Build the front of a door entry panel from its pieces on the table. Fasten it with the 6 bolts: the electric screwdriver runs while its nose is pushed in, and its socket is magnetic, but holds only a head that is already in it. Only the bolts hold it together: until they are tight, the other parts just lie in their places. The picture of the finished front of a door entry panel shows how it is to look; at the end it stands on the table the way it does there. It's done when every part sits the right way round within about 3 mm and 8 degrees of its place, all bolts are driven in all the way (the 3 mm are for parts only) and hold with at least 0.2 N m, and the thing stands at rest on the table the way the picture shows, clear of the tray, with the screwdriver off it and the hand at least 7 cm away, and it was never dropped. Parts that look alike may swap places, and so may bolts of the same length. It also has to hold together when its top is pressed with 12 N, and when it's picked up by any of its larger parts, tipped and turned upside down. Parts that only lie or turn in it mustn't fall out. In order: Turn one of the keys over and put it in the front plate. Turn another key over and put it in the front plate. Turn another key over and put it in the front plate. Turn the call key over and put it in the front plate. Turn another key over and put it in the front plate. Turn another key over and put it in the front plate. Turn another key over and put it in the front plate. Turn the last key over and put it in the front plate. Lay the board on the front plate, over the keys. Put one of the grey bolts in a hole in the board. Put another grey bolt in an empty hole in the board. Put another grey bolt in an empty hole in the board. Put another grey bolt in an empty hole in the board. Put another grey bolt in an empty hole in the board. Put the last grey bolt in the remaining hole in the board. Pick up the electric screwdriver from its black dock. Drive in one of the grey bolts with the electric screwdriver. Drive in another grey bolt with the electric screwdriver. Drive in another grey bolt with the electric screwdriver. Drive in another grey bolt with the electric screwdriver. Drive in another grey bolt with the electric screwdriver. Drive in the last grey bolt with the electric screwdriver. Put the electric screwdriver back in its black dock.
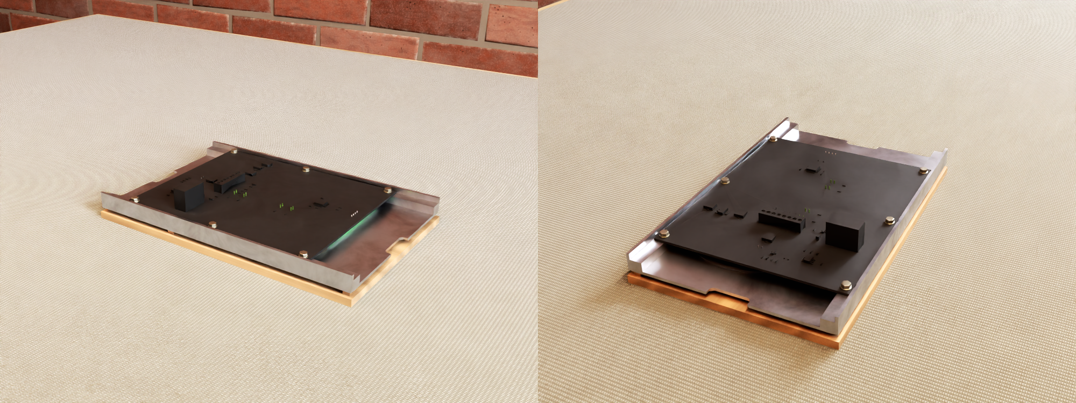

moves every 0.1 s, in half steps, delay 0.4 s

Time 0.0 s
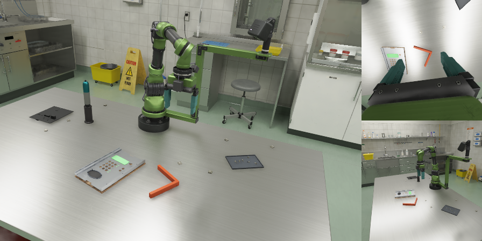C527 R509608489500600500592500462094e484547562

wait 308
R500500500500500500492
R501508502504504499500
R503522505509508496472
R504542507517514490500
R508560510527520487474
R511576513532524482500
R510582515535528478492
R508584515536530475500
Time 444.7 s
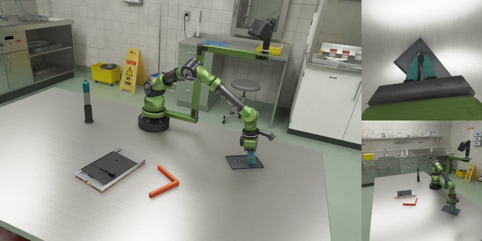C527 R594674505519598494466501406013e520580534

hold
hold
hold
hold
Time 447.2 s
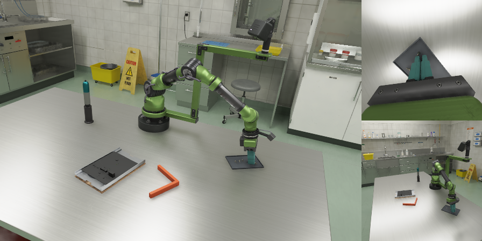C527 R594674505519598494467501406006e520580534

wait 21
R499496502
R499486502
R496470499
R490456497
R476444498
R461434498e456454511
R447424496
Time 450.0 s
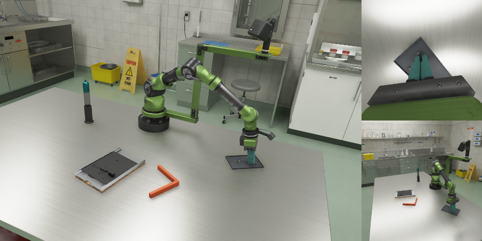C527 R594672505519598494467501406006e519578534

R439422496
R433424496
R427428494
R423432493
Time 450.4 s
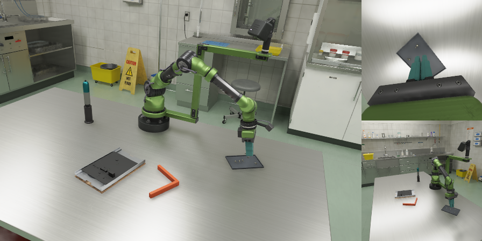C527 R587659505519598494467501406006e510568537

R419438494
R413446493
R408452494e444468547
R407456493500500500500
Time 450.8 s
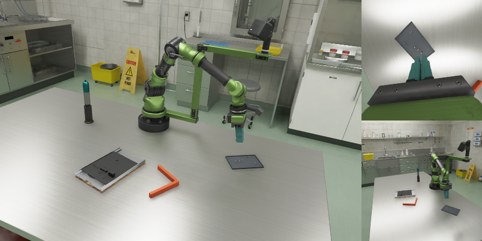C527 R572642503520598494467500406006e496557545

R405458493501502498500
R402464494499502496500
R398470493498502493500
R396476492495502488500
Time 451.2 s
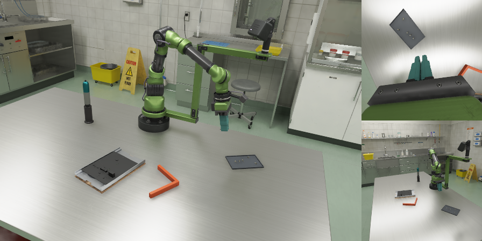C527 R553631502520598494467501406006e484549556

R396482492495504482500
R397488490492506477500
R397492490488506474500
R396498492487508472500
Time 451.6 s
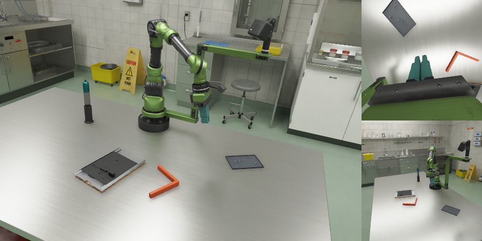C527 R531623501524597491465501406006e479545572

R398504493488508470500
R399512491487506472500
R398520493487506472500
R400526493485508471500
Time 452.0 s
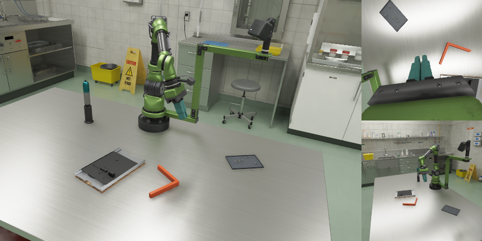C527 R508621499541589483461501408006e480544583

R400530493485508473500
R402534496485506473500
R404538496485506473500
R404542494484508475500
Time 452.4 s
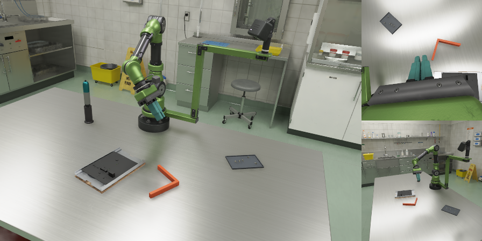C527 R486624497559575471455501411006e474544577

R407546493486508475500
R412554495485506477500
R416560496485506479500
R420564497485506479500e392576477
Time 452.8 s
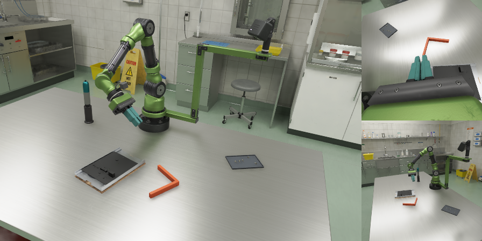C527 R464631496572557460450501413006e458549564

R426568496487506480500
R441564496490506485500
R457558499492504490500
R476548498495502495500
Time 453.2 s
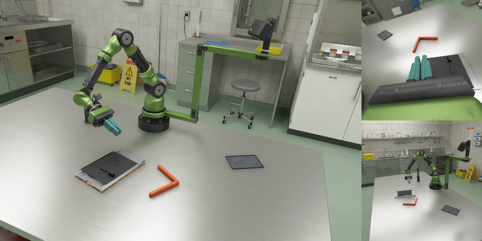C527 R445644495578539450446501416006e434564555

R490538499499502498500
R498526499
R498514499
R500506500
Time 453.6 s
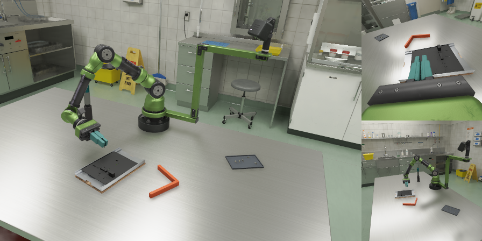C527 R433657494580526445443500418006e420579553

hold
hold
hold
hold
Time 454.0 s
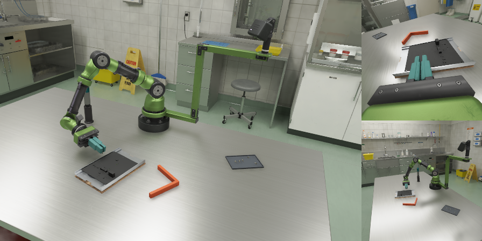C527 R432662494580525445443500418006e419582552

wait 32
R496502493
R488508476
R486512467
R493514471
R499512481
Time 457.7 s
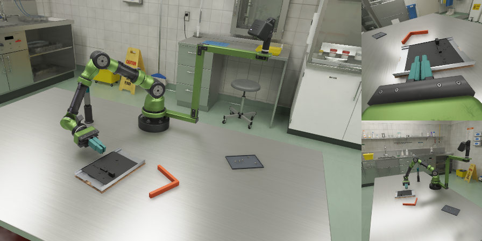C527 R432662494579525445443501418006e419582552

R503508490
R501506496
R501504498
hold
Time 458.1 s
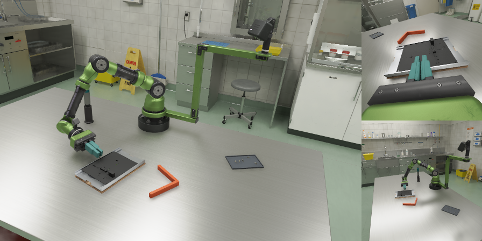C527 R430665488580525445443501418006e418586549

hold
R500502500
hold
R502502501
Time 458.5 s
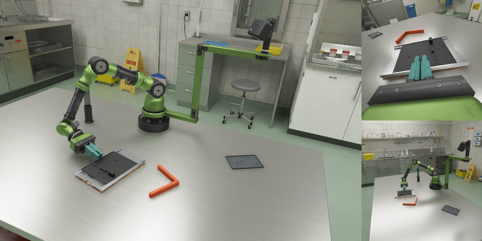C527 R430665487580525445443501418006e418587548

hold
R500502500
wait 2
R499500498
hold
R500502500
R502502501
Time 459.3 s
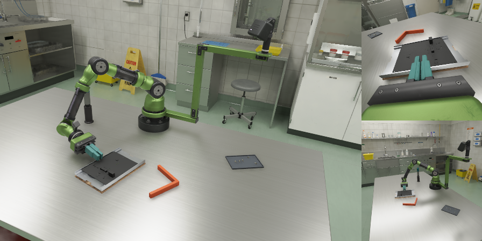C527 R431666487579525445443501418006e418587548

R501502502
hold
R500502500
hold
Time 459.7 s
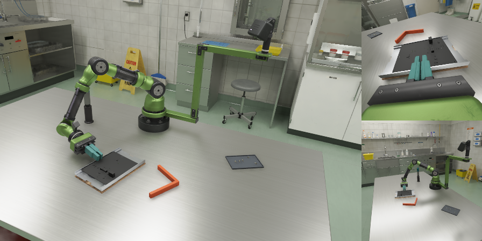C527 R431666487579525445443501418006e418587548

hold
hold
hold
hold
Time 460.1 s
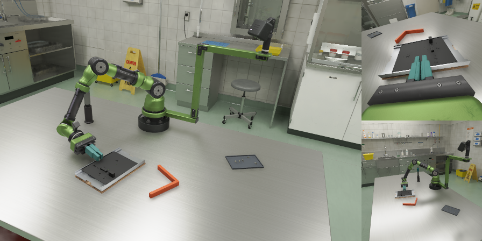C527 R431666487579525445443501418006e417588548

hold
hold
R500500500500500500507
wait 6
R500496500
R498490501500500500505
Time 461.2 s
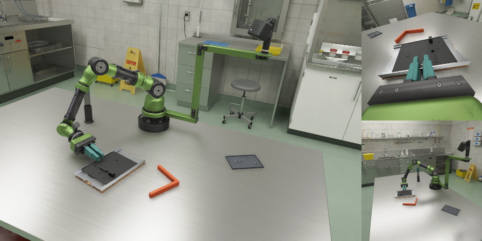C527 R431667487579525445443501418013e417587548

R495482503
R493480504500500500511
R495482503
R498486501
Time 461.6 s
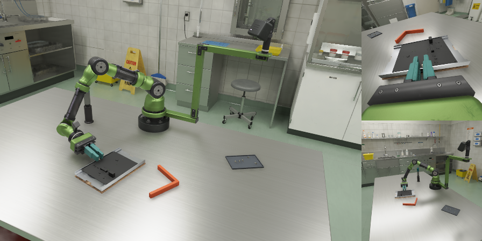C527 R430665487579525445443501418013e418587548

hold
hold
hold
hold
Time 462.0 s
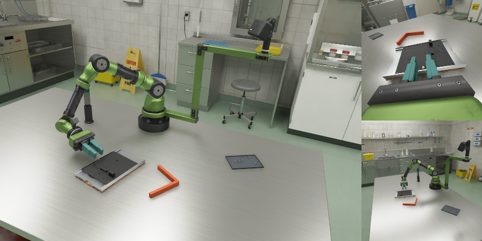C527 R429662488579525445443500418024e419584549

hold
hold
hold
hold
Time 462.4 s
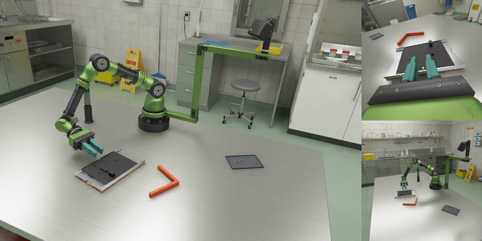C527 R429661488579525445443501418024e419584550

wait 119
R502494501500498500500
R508484502501496502500
R524474502503488505500
R546466504506476510500
R570464509508462517500
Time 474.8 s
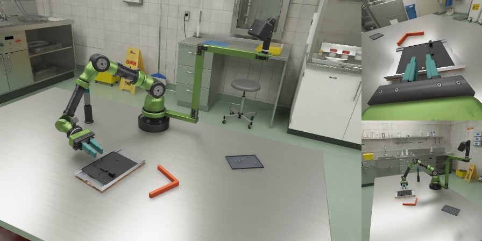C527 R429661488580525445443501418024e419584550

R588466512509452521500
R598470512508446523500
R602476513506446524500
R602480515503446526500
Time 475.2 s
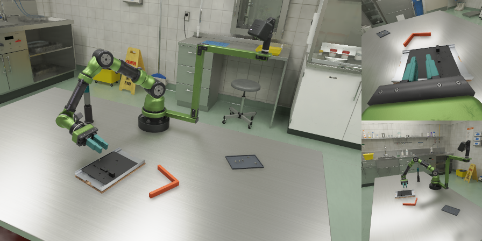C527 R439654489586534461459500409024e426576548

R599482517501444525500
R599486517497444526500
R602490515493444525500
R602492515491444525500
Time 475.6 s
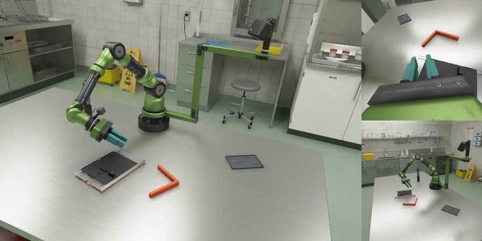C527 R461649492586551498498500400024e440567543

R599494517489444524500
R599496517487446523500
R599498517484446521500
R599500517483446518500
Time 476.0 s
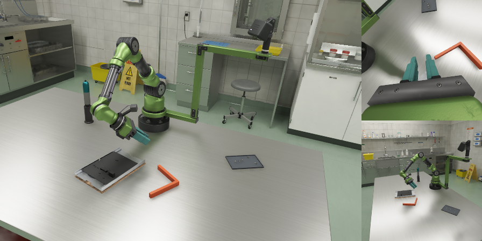C527 R483646496568568530540500408024e455561540

R597502516481444518500
R597506516477444515500
R597508516476446512500
R597512516476446510500
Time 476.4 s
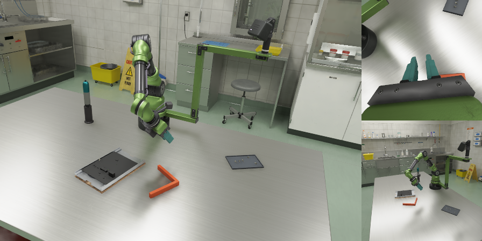C527 R505646500539581544574500433024e470558539

R596514514475444508500
R593516515474444505500
R594520513473444501500
R594524513474446497500
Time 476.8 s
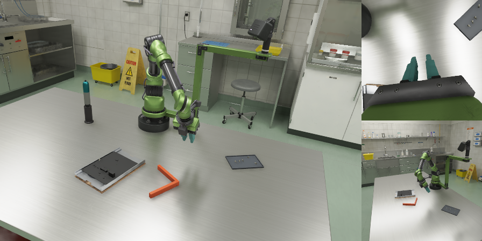C527 R527648503512591540595500470024e483559538

R592526513474446495500
R590528512473446493500
R591534510475448491500
R581540508480454490500
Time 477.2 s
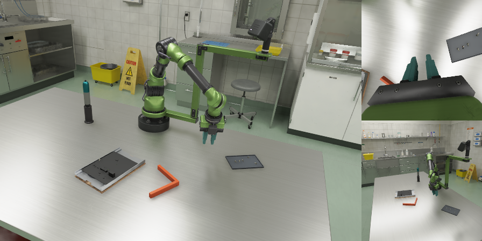C527 R547652506497597522599500512024e495561538

R567542504482460489500
R545542502488472491500
R524540502493486494500
R508532502
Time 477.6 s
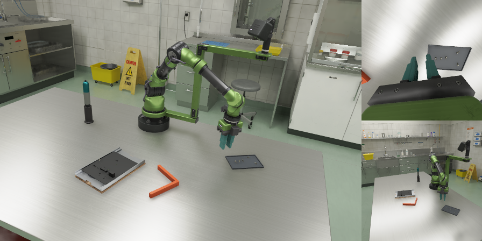C527 R566660509498600503587500549024e506566538

R502522501500498500500
R498512499
hold
hold
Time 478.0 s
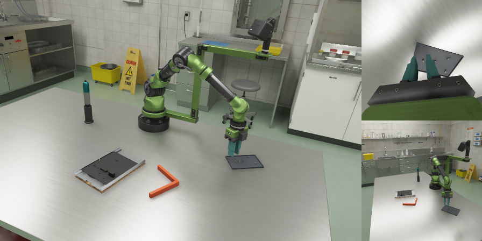C527 R573668509502600497579500561024e511570536

R500500500
hold
hold
hold
hold
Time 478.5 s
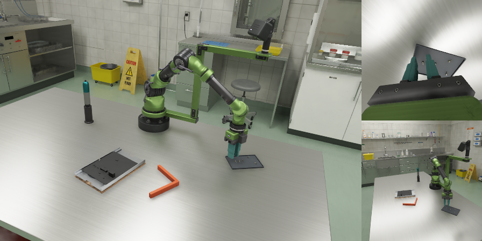C527 R573670509502600498579500561024e511571536

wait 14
R500500500500500500494
hold
hold
R500500500500500500496
hold
hold
R501502498500502500500
R503506497500506500500
R505512495500508500500
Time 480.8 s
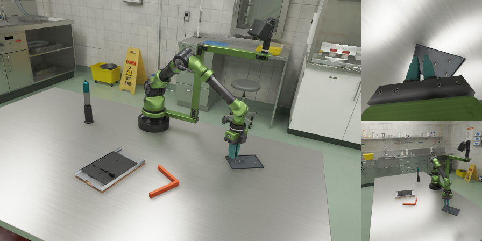C527 R573670509502600498579500561014e511571536

R505518495500508500500
R503520497500508500500
R502518499
R502512501
